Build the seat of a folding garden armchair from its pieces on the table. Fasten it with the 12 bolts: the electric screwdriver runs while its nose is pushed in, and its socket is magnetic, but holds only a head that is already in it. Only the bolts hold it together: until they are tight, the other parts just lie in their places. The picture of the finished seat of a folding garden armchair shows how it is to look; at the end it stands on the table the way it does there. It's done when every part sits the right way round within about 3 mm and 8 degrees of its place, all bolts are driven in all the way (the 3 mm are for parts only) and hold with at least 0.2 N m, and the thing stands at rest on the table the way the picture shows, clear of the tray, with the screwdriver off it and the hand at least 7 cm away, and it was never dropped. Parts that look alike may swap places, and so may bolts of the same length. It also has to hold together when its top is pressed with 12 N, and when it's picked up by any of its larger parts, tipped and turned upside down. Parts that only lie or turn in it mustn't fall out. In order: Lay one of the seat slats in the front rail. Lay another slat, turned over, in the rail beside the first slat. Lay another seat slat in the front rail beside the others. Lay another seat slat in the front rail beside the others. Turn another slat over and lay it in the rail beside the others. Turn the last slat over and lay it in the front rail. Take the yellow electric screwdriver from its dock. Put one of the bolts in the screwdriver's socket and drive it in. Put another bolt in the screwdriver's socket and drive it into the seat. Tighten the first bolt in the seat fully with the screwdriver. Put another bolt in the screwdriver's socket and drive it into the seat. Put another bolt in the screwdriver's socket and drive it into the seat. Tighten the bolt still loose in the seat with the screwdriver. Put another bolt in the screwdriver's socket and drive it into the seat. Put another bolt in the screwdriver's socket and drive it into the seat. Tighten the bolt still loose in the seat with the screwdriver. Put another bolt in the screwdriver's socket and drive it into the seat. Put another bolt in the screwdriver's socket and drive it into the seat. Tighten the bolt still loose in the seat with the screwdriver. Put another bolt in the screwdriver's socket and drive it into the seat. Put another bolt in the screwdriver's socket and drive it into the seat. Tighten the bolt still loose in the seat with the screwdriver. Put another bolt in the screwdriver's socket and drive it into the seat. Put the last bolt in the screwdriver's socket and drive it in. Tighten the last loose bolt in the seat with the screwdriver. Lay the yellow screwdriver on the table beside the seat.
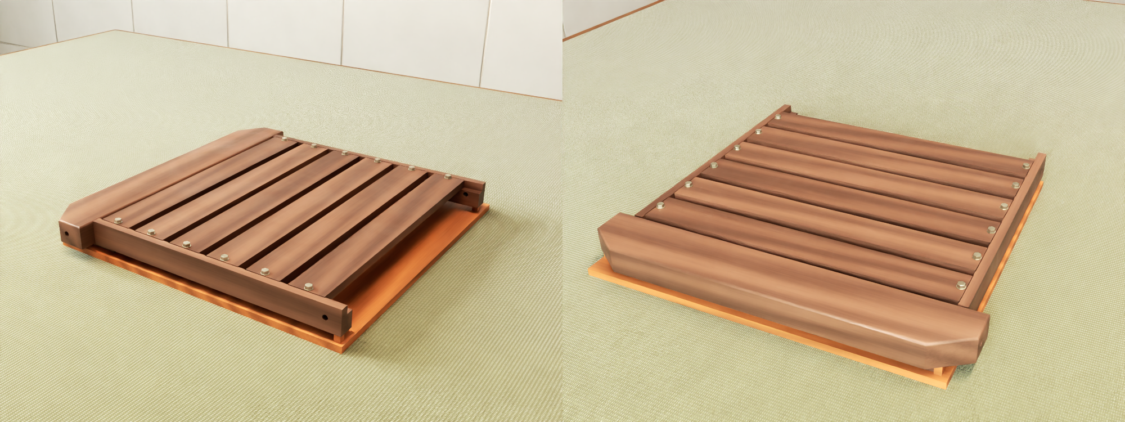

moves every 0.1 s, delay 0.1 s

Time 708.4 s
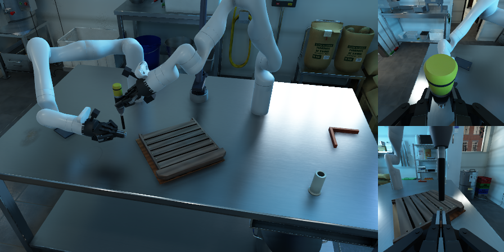C538 R433698489598512482482499402002e335641563 L436660488419558508510500599031e550574529

L501507501
L501505500
L501504501
L501503500
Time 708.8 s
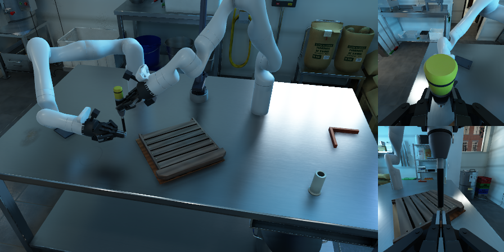C538 R433698489598512482482499402002e335641563 L436663489419558508510500599031e550575528

L501502499
L501502499
L500503500
L500504501
